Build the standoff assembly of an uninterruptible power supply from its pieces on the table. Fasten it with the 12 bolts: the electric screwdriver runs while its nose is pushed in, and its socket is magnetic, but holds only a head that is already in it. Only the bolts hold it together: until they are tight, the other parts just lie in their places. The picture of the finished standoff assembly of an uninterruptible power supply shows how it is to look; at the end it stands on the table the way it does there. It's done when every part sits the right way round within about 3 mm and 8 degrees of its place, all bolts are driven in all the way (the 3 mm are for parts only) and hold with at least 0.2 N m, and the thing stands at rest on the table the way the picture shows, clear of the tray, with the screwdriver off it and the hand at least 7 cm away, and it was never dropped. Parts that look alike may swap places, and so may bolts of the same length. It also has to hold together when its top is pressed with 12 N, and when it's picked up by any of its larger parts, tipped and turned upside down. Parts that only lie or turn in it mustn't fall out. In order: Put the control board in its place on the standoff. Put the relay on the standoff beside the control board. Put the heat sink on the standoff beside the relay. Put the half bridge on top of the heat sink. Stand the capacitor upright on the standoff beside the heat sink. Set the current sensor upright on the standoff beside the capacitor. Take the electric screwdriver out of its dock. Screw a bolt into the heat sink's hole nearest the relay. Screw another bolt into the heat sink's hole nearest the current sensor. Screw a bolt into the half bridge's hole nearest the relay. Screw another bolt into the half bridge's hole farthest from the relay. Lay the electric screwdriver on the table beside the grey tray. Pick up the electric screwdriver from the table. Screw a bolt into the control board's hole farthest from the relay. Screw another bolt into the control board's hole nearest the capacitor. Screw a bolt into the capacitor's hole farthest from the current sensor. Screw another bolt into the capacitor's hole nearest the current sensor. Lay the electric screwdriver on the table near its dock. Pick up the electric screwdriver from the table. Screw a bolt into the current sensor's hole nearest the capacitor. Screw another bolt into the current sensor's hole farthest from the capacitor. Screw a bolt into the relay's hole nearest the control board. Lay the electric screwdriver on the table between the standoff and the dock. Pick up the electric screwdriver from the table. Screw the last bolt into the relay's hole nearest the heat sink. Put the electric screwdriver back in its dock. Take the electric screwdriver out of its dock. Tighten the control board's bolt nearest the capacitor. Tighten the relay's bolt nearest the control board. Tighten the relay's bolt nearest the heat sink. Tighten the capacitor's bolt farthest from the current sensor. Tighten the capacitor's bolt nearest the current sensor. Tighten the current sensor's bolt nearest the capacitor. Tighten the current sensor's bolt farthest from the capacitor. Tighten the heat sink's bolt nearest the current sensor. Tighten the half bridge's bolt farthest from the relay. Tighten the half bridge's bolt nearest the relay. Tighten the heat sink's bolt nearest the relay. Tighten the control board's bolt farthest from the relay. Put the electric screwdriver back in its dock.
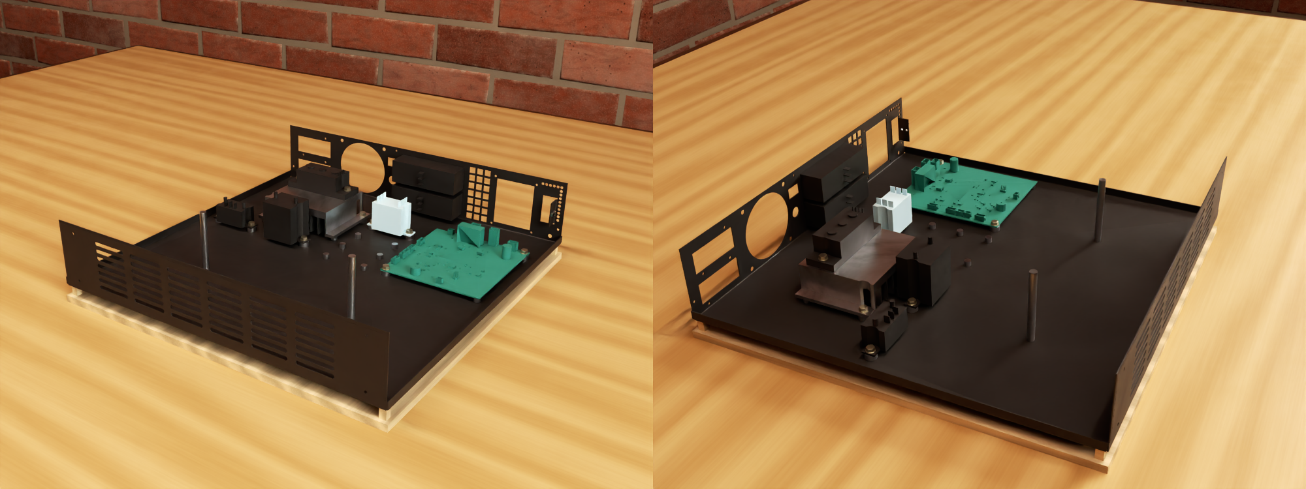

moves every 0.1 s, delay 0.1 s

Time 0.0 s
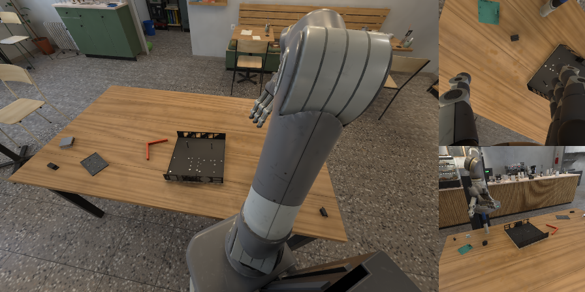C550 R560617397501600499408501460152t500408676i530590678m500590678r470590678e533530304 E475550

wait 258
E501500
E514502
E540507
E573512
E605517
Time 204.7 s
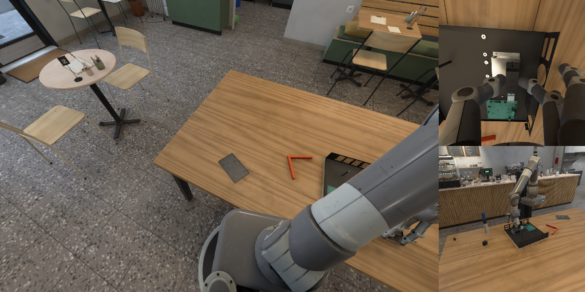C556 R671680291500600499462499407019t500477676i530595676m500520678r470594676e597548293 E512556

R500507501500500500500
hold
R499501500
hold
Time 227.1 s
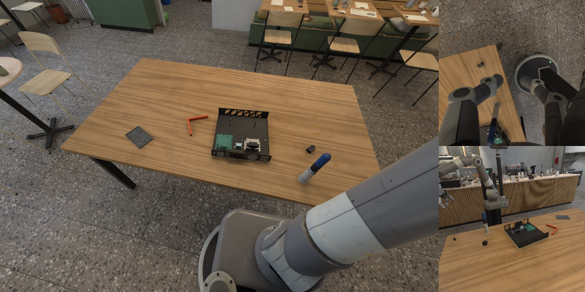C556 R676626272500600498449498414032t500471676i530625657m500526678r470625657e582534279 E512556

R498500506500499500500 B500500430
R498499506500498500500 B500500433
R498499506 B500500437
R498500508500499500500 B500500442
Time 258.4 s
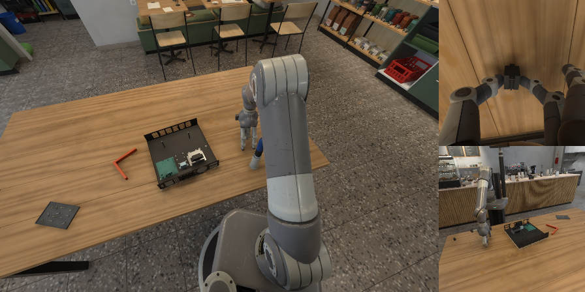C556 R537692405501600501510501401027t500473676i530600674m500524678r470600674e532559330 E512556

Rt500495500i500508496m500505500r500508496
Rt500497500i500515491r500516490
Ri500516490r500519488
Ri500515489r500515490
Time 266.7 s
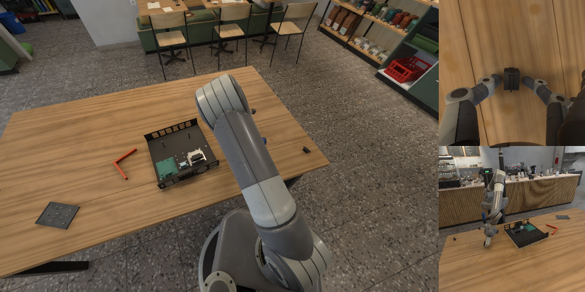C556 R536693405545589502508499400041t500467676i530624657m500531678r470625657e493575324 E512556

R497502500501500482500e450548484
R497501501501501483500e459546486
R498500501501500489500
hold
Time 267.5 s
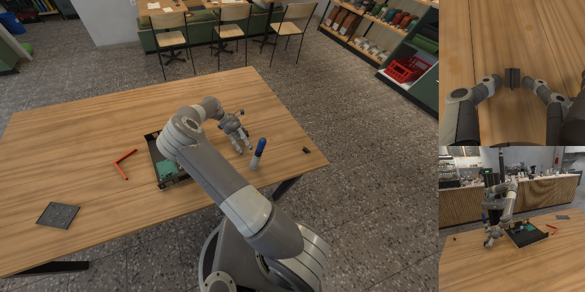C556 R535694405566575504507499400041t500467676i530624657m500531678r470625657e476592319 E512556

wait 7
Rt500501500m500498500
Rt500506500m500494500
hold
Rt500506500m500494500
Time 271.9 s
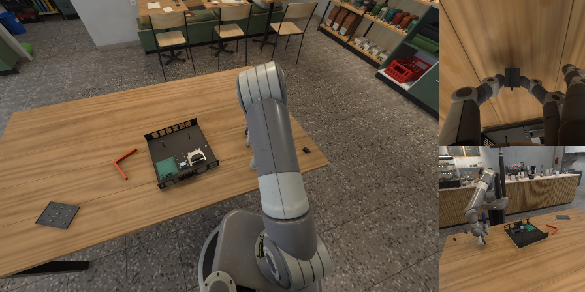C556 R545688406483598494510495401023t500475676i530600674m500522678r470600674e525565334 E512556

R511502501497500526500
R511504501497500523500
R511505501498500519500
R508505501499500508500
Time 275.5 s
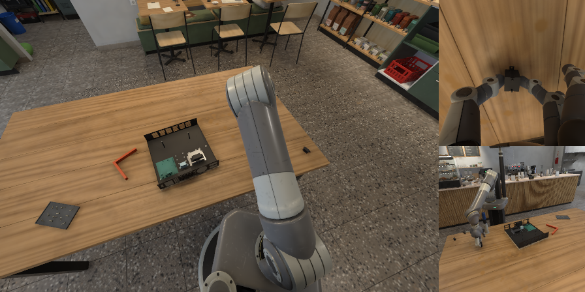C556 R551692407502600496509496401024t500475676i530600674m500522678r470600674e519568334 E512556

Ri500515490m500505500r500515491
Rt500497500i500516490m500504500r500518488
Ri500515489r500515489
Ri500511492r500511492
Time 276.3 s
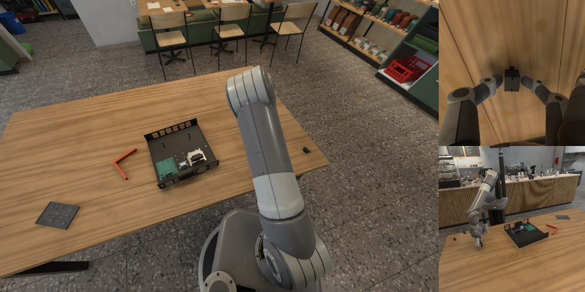C556 R551692407502600496509496401035t500470676i530623659m500528678r470624658e519568334 E512556

Rr500501499
Rr500503497
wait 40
R500497500
R500493500
R500488500500498500500
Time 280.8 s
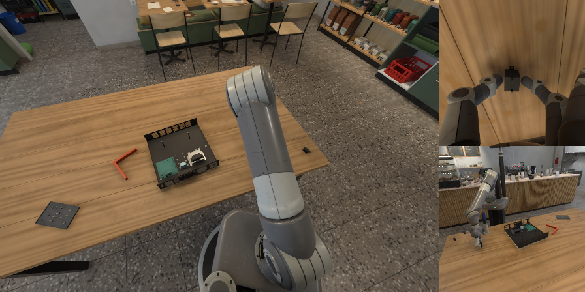C556 R551692407502600496509496401035t500470676i530623659m500528678r470622659e519568334 E512556

R501484500500496501500t500499500m500501500
R501483500500491501500
R500485500500485501500t500498500m500502500
R499489499500478501500
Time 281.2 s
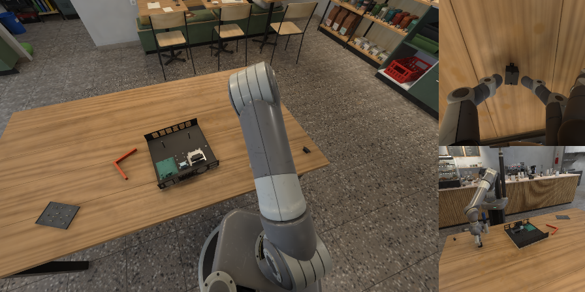C556 R551685407501600497517496401036t500469676i530623659m500528678r470622659e521564332 E512556

R500492500500473501500t500498500m500502500
R501494500501471501500
R500495500501470501500t500498500m500502500
R500495500501470501500
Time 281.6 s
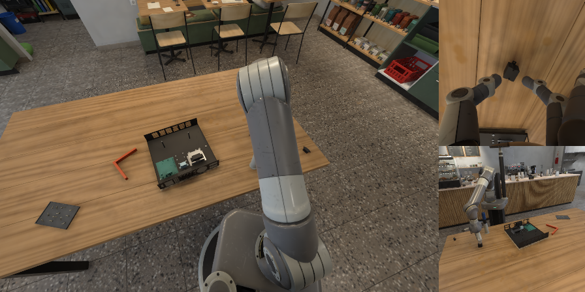C556 R551681407501600498553497415039t500468676i530623659m500530678r470622659e525560330 E512556

R500496500500470501500t500498500m500502500
R500496500500469501500t500498500
R500496499501470501500t500497500m500502500
R500495499501470501500t500498500m500502500
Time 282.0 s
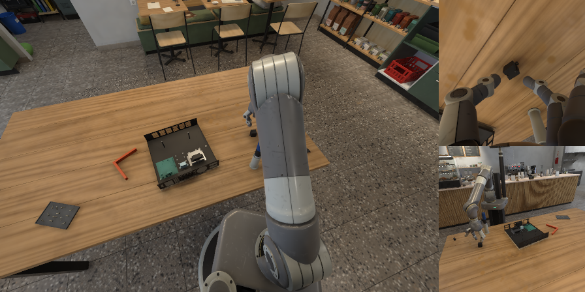C556 R551679407501600499589499454044t500465676i530623659m500532678r470622659e531556328 E512556

R500495500501470501500t500498500m500502500
R500496500501474500500
R500496500500478500500
R500496500500484500500
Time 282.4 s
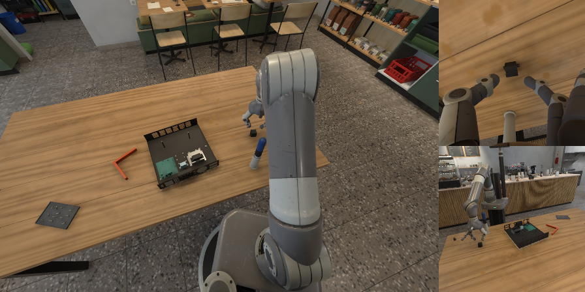C556 R551678407500600501600500491047t500464676i530623659m500534678r470622659e535554327 E512556

R500498500500490501500
R501499499500495500500
R500500500
R499500500500500500500
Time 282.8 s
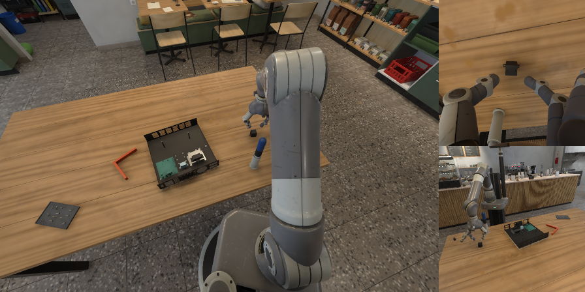C556 R551677406500600501600500509048t500463676i530623659m500534678r470622659e536553326 E512556

hold
hold
hold
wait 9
R500502500
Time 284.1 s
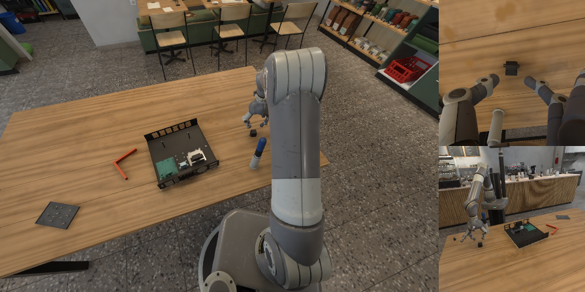C556 R551677407500600501600500509048t500463676i530623659m500534678r470622659e536553326 E512556

R501506500
R501511500
R500517500500500501500
R499520500
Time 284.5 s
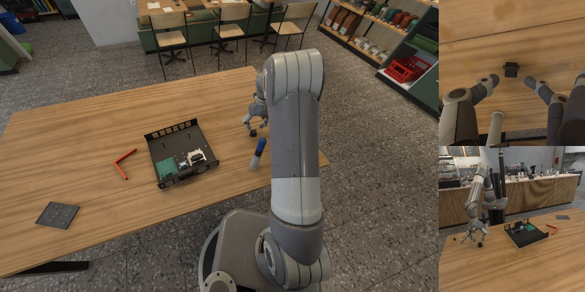C556 R551680407500600500600500509048t500463676i530623659m500534678r470622659e536555327 E512556

R500519500
R501517500
R501514500
R500511500
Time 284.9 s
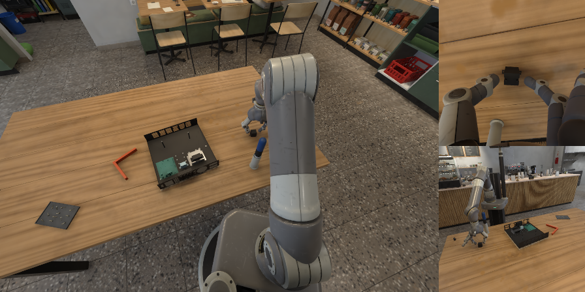C556 R551689407499600500600501509048t500463676i530623659m500534678r470622659e537559331 E512556

R500507500
R500504500
hold
hold
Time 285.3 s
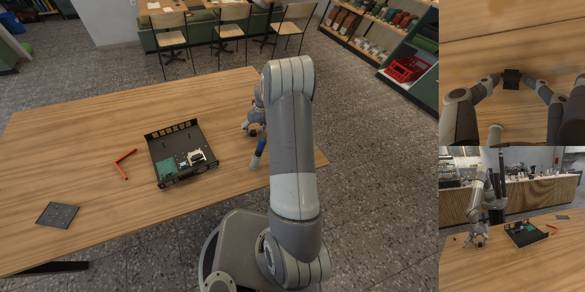C556 R551691407499600501600501509048t500463676i530623659m500534678r470622659e537560332 E512556

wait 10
Rt500504500i500502498m500496500r500502498
Rt500506500m500495500
Rm500495500
Rt500506500m500495500
Rt500506500m500495500
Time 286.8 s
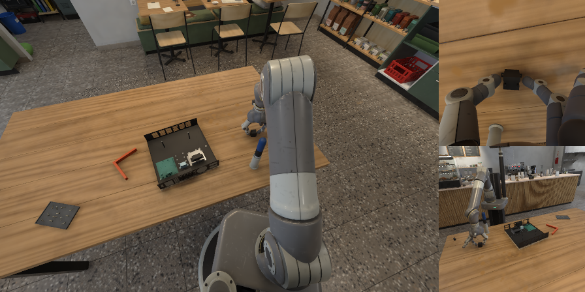C556 R551691407499600501600501509038t500468676i530622659m500530678r470621660e537560332 E512556

Rt500506500m500495500
Rt500506500m500495500
Rt500506500m500495500
Rt500501500m500495500
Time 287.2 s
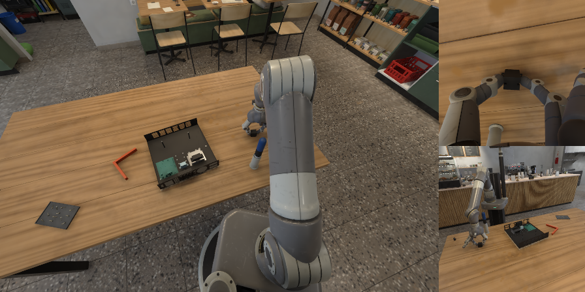C556 R551691407499600501600501509028t500474676i530622659m500525678r470621660e537560332 E512556

Rt500503499i500502498m500496499
Rt500505498i500498501m500492497r500499501
Ri500495504r500495504
Rt500507498i500494505m500491497r500493505
Ri500496503r500493505
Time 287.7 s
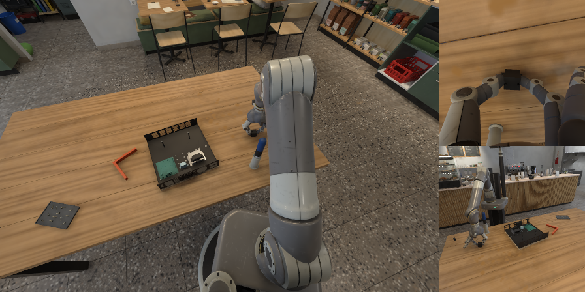C556 R551691407499600501600501509025t500475676i530614666m500523678r470617664e537560332 E512556

Ri500498502r500493505
Ri500498501r500492505
Ri500498501r500492505
Rr500494504
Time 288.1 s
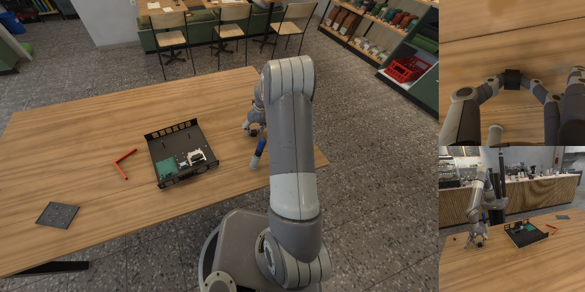C556 R551691407499600501600501509025t500475676i530609670m500523678r470608670e537560332 E512556

Rr500494503
Ri500504497
hold
Rr500498501
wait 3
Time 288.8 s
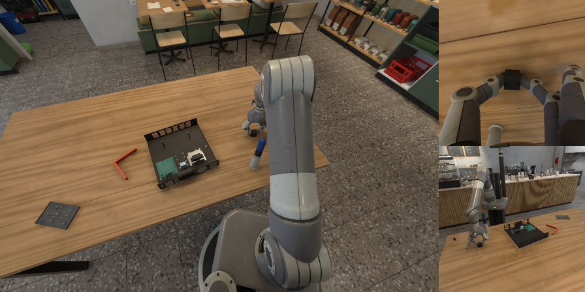C556 R551691407499600501600501509025t500475676i530606672m500523678r470600674e537560332 E512556

hold
R500498499
R500495499
R497492499
R493488498
R484486495500499500500
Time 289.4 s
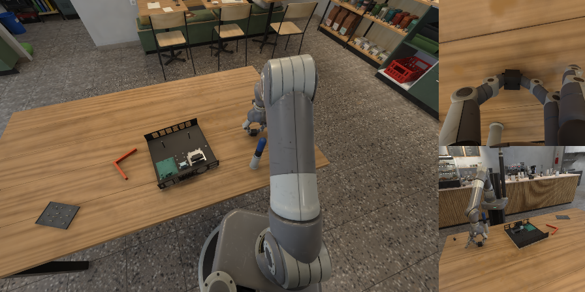C556 R550689406499600501600501509025t500475676i530606672m500523678r470600674e537559331 E512556

R473485491500497500500
R463486488500496500500
R456487486500496500500
R452488485500495500500
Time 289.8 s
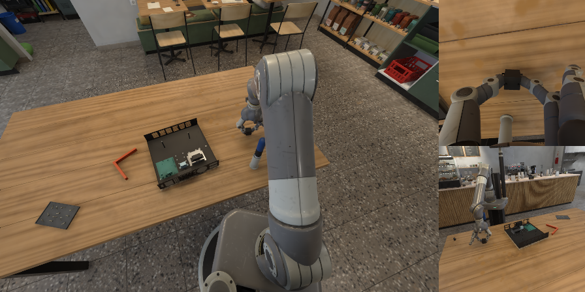C556 R539683403499600501599501513024t500476676i530606672m500523678r470600674e532554326 E512556

R451489484500495499500
R451491484500495499500
R450492483499495500500
R451492482499495500500
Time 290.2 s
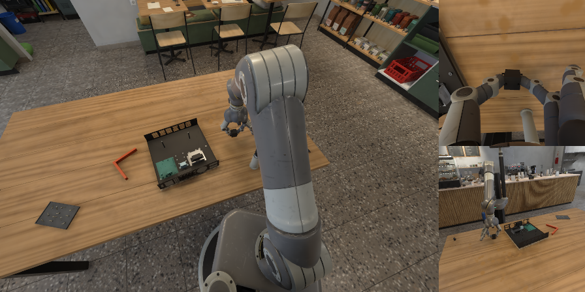C556 R518678396500600502598500520024t500476676i530606672m500523678r470600674e523549318 E512556

R450491482500494500500
R449490482500494500500
R450489481499495500500
R451489481500495500500
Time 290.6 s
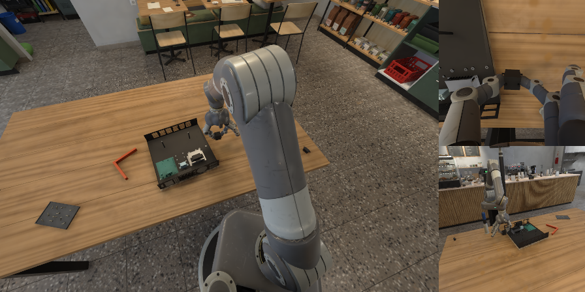C556 R495675388500600501596500528024t500476676i530606672m500523678r470600674e515547312 E512556

R450490480500495501500
R454491481500495501500
R460492483500495500500
R469493486499496500500
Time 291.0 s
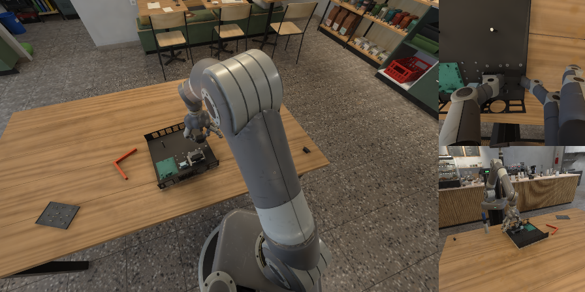C556 R472670379500600502593500536024t500476676i530606672m500523678r470600674e506546305 E512556

R479495491
R488498496500499500500
hold
hold
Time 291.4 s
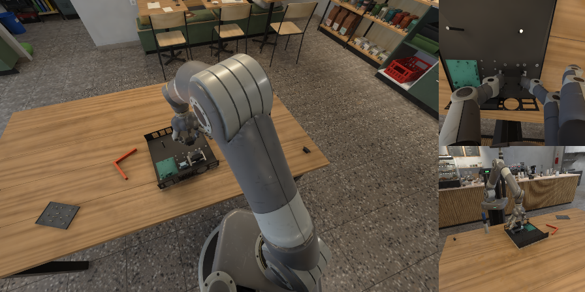C556 R463668376500600501592499539024t500476676i530606672m500523678r470600674e504546303 E512556

hold
R500499500
hold
hold
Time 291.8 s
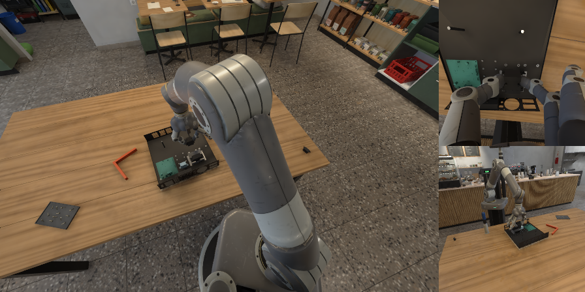C556 R464668376500600501592500539024t500476676i530606672m500523678r470600674e504546303 E512556

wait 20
R501503500
R501507500
R501513500
R501517500500499500500
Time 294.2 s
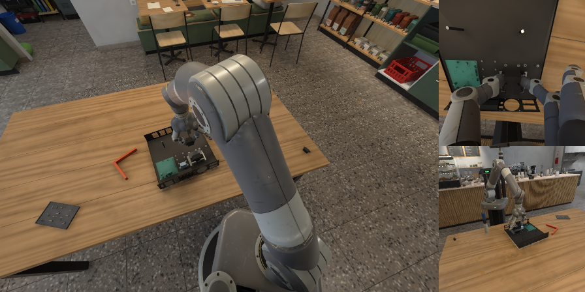C556 R464670376500600501592500539024t500476676i530606672m500523678r470600674e503547305 E512556

R501520500
R500520500
R500518500500500501500
R500516500
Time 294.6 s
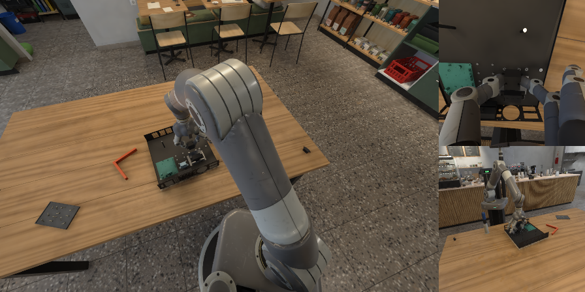C556 R464678376500600501592500540024t500476676i530606672m500523678r470600674e502550307 E512556

R501511500
R500507500
R500504500
hold
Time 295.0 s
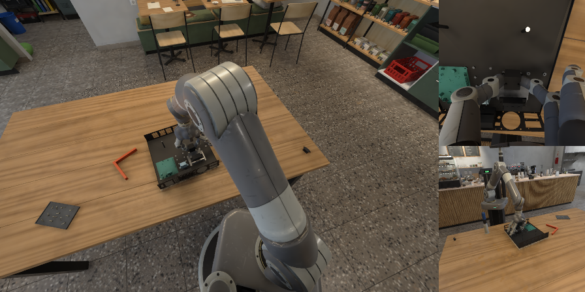C556 R464683376499600501592500540024t500476676i530606672m500523678r470600674e501552309 E512556

hold
hold
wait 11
R500501499
R500503498
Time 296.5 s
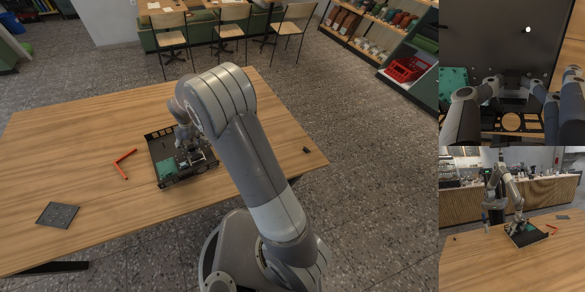C556 R464684376499600501592500540024t500476676i530606672m500523678r470600674e501552309 E512556

R501505498
R501505499500500499500
R501503499
R500501500
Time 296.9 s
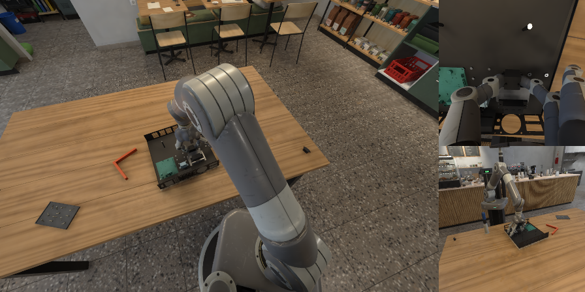C556 R464686375500600501592500540024t500476676i530606672m500523678r470600674e500553310 E512556

R500500500
hold
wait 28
R501499501
hold
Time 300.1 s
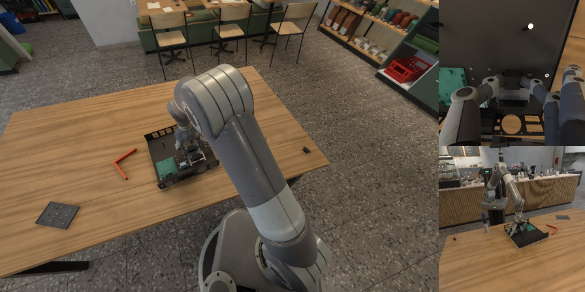C556 R464686375500600501592499540024t500476676i530606672m500523678r470600674e500553310 E512556

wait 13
R500500499
hold
R500500500
hold
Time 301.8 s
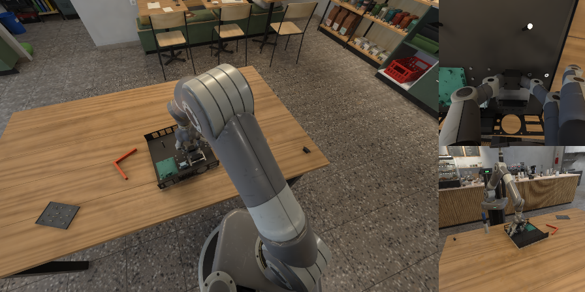C556 R464686375500600501592499540024t500476676i530606672m500523678r470600674e500553310 E512556

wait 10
R500500500
R500502500
hold
R500501500
hold
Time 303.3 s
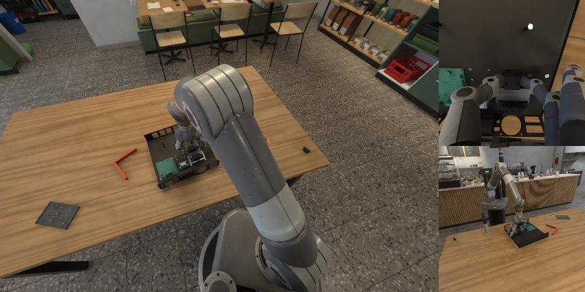C556 R464686376500600501592500540024t500476676i530606672m500523678r470600674e499554310 E512556

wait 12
Rt500505499m500493498
Rt500502499i500502499m500497499
Rt500499500i500501500m500501500
Rt500498500m500502500
Rt500497500m500503500
Rt500496500m500504500
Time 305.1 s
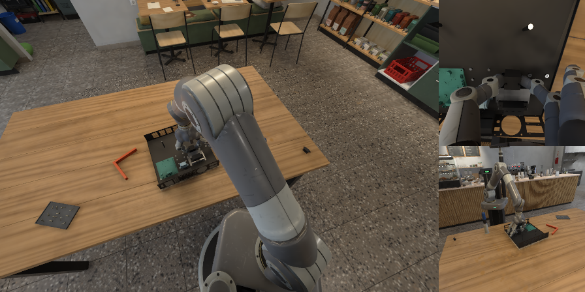C556 R464686375500600501592500540028t500474676i530605672m500525678r470600674e499554310 E512556

Rt500495500i500502499r500502499
Ri500509494m500502500r500513493
Rt500498500i500510493r500518489
Ri500515489r500516489
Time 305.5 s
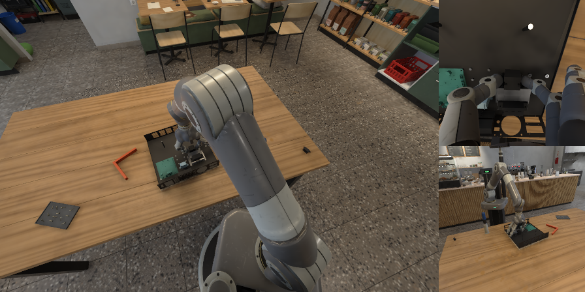C556 R464687375500600501592499540036t500470676i530609669m500529678r470608670e499554310 E512556

hold
Ri500509492r500505496
Ri500505496r500505496
Ri500505496
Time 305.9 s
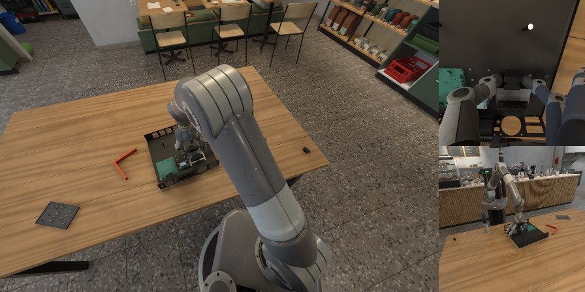C556 R464687375500600501592499540036t500470676i530620661m500529678r470618663e499554310 E512556

Ri500505496r500505496
Rr500504496
Rr500503497
Rr500503497
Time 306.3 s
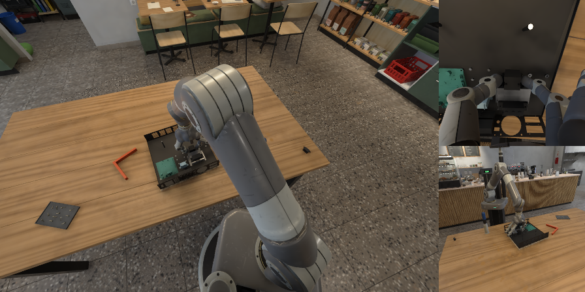C556 R464687375500600501592499540036t500470676i530624657m500529678r470622660e499554310 E512556

Rr500504496
hold
hold
Rr500505496
hold
Rr500503497
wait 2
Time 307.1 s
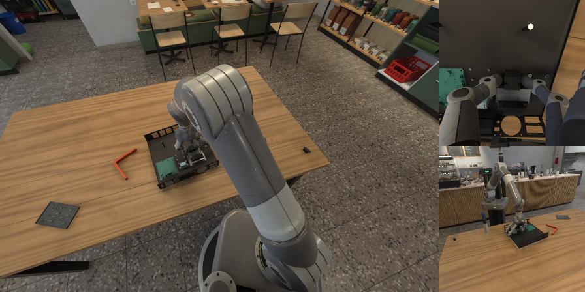C556 R464687375500600501592499540036t500470676i530625657m500529678r470625656e499554310 E512556

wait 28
R500499500
R500495500
R500489500
R500481500
R500472501
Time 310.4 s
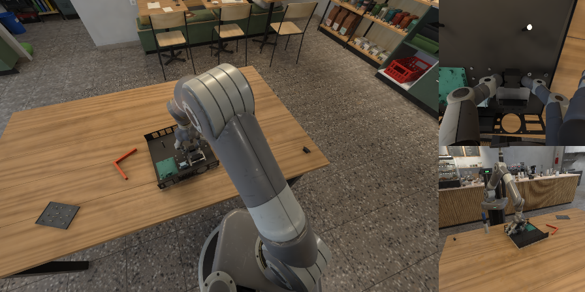C556 R464684375500600501592499540036t500470676i530625657m500529678r470625656e500553309 E512556

R500463501
R500455501
R500451500
R500450500499500500500
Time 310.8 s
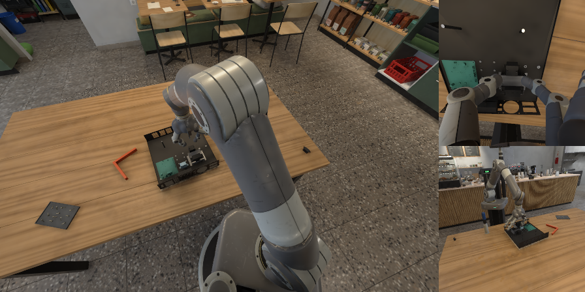C556 R464669376500600501592500540036t500470676i530625657m500529678r470625656e504546304 E512556

R501449500
R501448501
R500449500499500500500
R503453500
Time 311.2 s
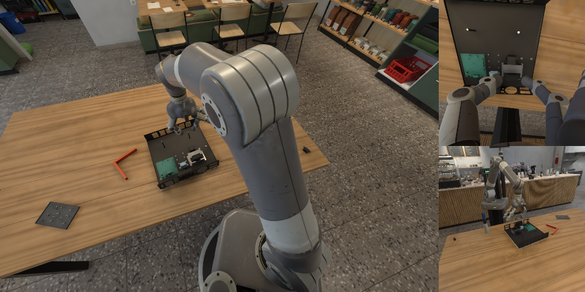C556 R464646376499600501592500540036t500470676i530625657m500529678r470625656e510540297 E512556

R510459502499502500500
R519467504500505500500t500499500
R530478506500508500500
R539487507499510500500m500501500
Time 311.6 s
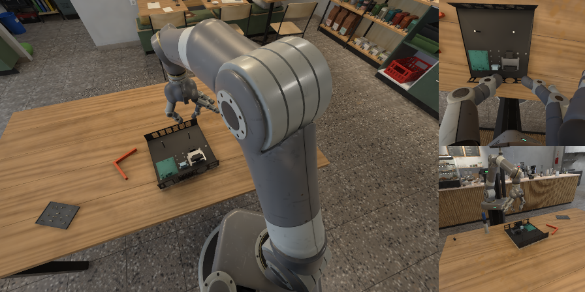C556 R469628377499600501593501536036t500469676i530625657m500529678r470625656e515536292 E512556

R547495509499512500500
R551499510500513500500t500499500
R552499511500514500500
R552498511500514500500m500501500
